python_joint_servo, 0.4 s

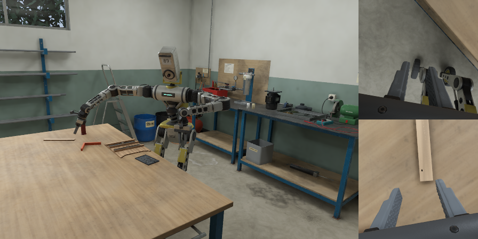R joints 93 76 -122 64 -100 49 51, 432 -670 83, 20 -37 -90, -80 -60 7, 53. L joints 88 61 -99 116 -96 81 57, 389 252 132, 0 1 -100, 2 -100 -1, 27. Torso joints 404. Base. Camera 1893 878 708, -89 -39 -25, -41 91 3
right.servo_j([1.628, 1.322, -2.130, 1.124, -1.747, 0.856, 0.892])
right.gripper.move(0.053)
left.servo_j([1.539, 1.065, -1.730, 2.023, -1.672, 1.412, 0.988])
left.gripper.move(0.027)
torso.move(0.404)
base.move(0.000, 0.000, 0.000)

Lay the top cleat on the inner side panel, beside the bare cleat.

right.servo_j([1.459, 1.204, -2.088, 0.809, -1.569, 0.703, 0.838])
